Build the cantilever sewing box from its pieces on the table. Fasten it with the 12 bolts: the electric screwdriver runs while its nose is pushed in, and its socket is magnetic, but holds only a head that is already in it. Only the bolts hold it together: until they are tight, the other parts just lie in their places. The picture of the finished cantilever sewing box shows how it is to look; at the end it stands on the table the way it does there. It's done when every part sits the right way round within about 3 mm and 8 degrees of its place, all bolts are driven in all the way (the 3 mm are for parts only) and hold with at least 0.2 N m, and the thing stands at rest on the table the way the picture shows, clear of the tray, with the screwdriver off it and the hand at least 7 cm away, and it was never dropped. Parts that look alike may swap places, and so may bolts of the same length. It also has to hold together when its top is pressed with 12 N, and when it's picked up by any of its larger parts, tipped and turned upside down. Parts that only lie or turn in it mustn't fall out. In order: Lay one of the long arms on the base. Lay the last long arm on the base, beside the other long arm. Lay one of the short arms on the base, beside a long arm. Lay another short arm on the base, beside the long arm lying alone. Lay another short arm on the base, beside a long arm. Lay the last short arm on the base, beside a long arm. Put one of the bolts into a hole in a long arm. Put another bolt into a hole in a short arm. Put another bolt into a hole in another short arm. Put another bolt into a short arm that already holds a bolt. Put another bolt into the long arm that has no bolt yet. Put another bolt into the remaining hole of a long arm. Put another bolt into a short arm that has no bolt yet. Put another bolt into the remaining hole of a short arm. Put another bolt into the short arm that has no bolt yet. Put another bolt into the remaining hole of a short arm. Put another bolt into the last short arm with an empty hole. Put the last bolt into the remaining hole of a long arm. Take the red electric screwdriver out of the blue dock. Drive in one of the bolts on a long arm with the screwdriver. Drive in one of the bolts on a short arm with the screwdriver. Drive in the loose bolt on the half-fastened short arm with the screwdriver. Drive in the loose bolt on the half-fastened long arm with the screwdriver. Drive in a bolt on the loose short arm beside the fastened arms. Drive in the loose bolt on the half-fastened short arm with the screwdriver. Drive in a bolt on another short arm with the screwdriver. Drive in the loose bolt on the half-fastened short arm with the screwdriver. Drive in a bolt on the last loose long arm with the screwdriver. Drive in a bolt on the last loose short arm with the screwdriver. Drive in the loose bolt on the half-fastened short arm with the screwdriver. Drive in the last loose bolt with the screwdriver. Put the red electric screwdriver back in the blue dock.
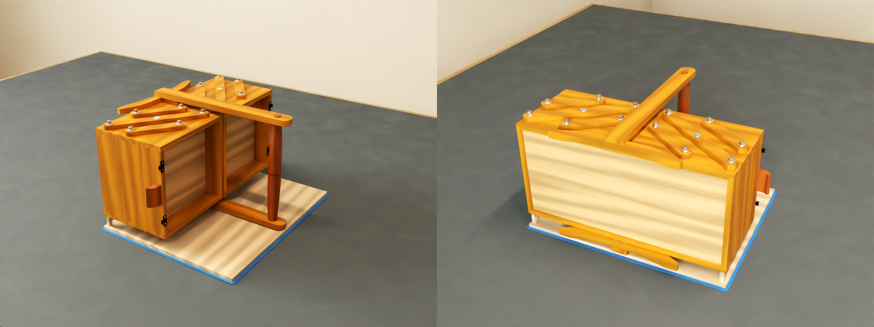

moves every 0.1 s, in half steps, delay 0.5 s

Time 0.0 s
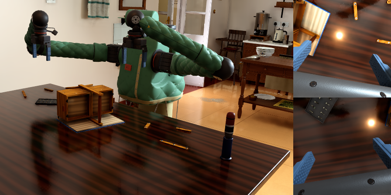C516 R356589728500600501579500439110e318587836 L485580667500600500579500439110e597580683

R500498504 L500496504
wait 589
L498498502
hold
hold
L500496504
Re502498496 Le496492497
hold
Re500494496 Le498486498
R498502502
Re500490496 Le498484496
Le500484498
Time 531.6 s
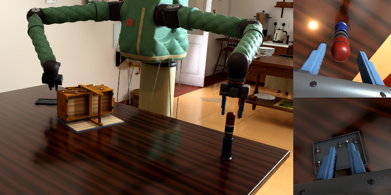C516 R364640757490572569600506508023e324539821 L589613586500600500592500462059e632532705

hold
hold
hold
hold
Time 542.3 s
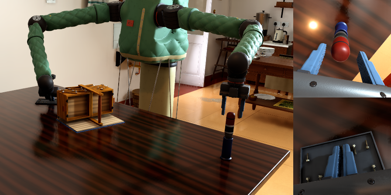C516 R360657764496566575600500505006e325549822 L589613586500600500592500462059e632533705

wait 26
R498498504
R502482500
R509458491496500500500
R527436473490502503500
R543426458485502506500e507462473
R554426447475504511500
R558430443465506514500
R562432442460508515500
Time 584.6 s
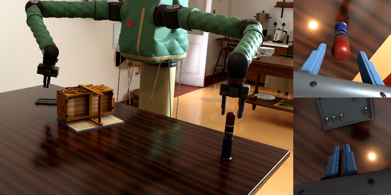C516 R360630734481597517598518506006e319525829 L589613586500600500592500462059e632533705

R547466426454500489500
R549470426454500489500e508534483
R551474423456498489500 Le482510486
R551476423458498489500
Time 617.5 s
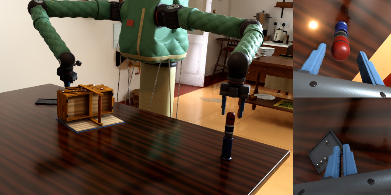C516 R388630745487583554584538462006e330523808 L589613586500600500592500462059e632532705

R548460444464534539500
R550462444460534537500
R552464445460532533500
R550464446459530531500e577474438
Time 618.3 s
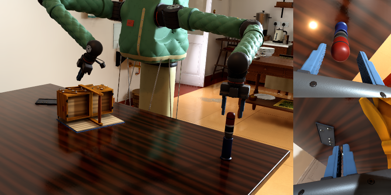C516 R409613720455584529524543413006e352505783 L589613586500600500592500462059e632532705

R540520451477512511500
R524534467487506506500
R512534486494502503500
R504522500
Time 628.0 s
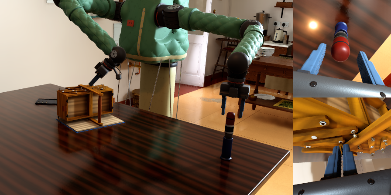C516 R428615697437577508487500401006e380505762 L589613586500600500592500462059e633532705

R500502502
hold
R500500502
R500498504
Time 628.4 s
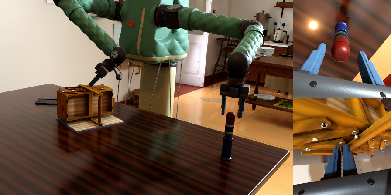C516 R428616697436577504489496401006e380504763 L589613586500600500592500462059e633532705

hold
R498498504
hold
R498500502
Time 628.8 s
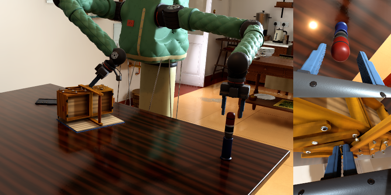C516 R428617697436577504488495401006e380505762 L589613586500600500592500462059e633533705

hold
R500500502
R500500504
hold
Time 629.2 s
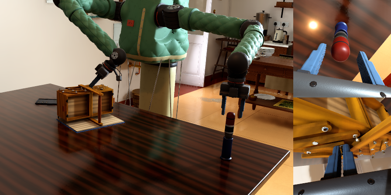C516 R428617697436577504489495401006e380505762 L589613586500600500592500462059e633532705

hold
hold
hold
hold
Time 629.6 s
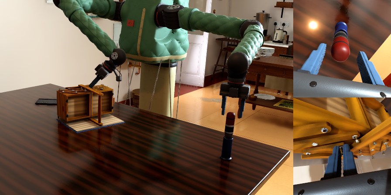C516 R428618697436577504488495401006e380506762 L589613586500600500592500462059e633533705

hold
hold
hold
hold
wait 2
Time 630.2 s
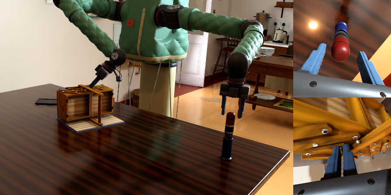C516 R428618697436577504489495401006e380506762 L589613586500600500592500462059e633532705

hold
hold
hold
hold
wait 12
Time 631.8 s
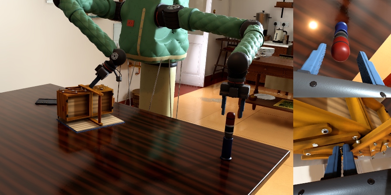C516 R428618697436577504489495401006e380506762 L589613586500600500592500462059e633532705

hold
hold
hold
hold
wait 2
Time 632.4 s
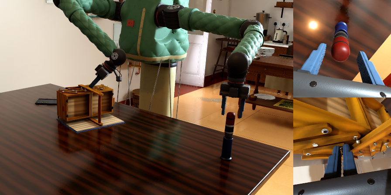C516 R428618697436577504489495401006e380506762 L589613586500600500592500462059e633532705

hold
hold
hold
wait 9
R500498504500500500514
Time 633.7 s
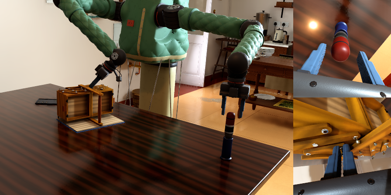C516 R428618697436577504489495401006e380506762 L589613586500600500592500462059e633532705

R500498504500500500504
hold
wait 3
R498490502
R493474507
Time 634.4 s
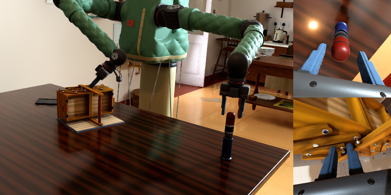C516 R428618697436577504489495401020e380506762 L589613586500600500592500462059e633532705

R480462517496502498500
R456466534487506495500
R435480548477512493500
R424494554468520488500
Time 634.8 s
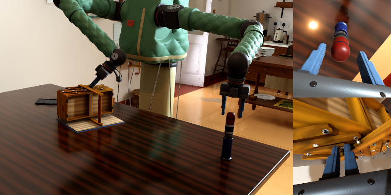C516 R428618697436577504489496401010e380506762 L589613586500600500592500462059e633532705

R422506556460524485505
R422512556457526481500e405512580
R424516554457528479504
R428514551461528477500
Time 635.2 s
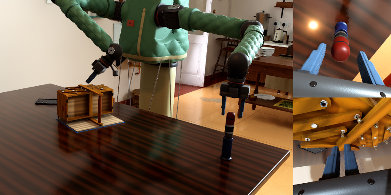C516 R422612702438578501486490402010e374501767 L589613586500600500592500462059e633532705

R426516553461528475500
R426516551463528474500
R425518549464530472504e419548615
R427524549466530470500
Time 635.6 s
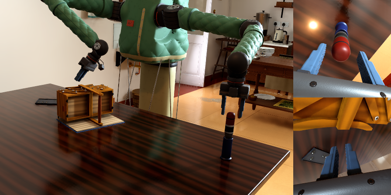C516 R406614713447584488466466412015e353500784 L589612586500600500592500462059e633533705

R431528549466530470500
R432534551468530468500e441570632
R434534550470528465500 Le482514486
R432536551471528463500e464562635
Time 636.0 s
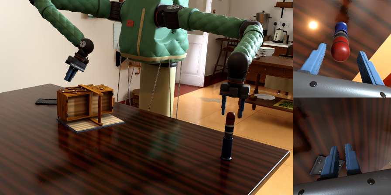C516 R390617723458587473442452434014e332506808 L589613586500600500592500462059e633533705

R428546553473530461505
R429540547473528461500
R433548544475528461500e493554612
R437558544479526460500
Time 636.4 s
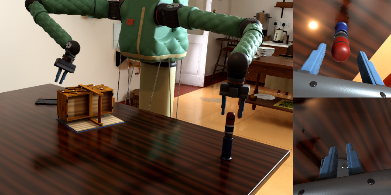C516 R375623733471587461419456461018e317519837 L589612586500600500592500462059e632531705

R444562539482522464497
R457564531487516473500
R472558521492510485500e504532518
R484546514497504492500
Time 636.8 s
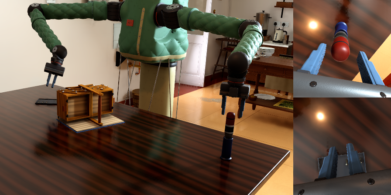C516 R361633743486584448404476487023e311532868 L589612586500600500592500462059e632533705

R493534509
R498514504
hold
hold
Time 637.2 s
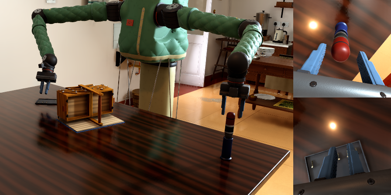C516 R350646750497580440400498503020e311542886 L589612587500600500592500462059e632533705

hold
hold
hold
hold
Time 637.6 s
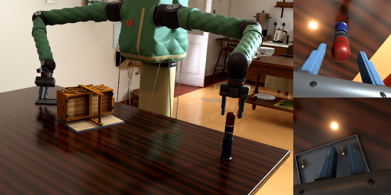C516 R348652751498580440400500504020e312545888 L589613586500600500592500462059e632534705

hold
hold
hold
hold
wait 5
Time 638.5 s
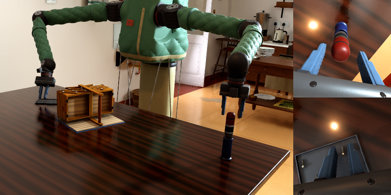C516 R348652751498580440400500504020e312545888 L589613586500600500592500462059e632533705

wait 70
R500502502500500500492
R500510502500498500500
R502518502498496500500
R502520502
R502516502500498500500
R500512502
R500508502
hold
hold
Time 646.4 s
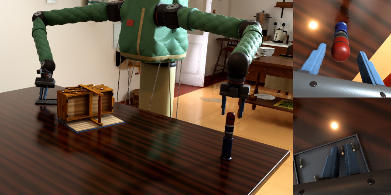C516 R348655751498580440400500503012e312546887 L589613586500600500592500462059e632533705

R500500504500500500488
hold
hold
hold
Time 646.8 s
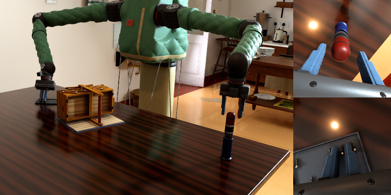C516 R349658751499580440400500502011e312548886 L589613586500600500592500462059e632533705

hold
hold
hold
hold
hold
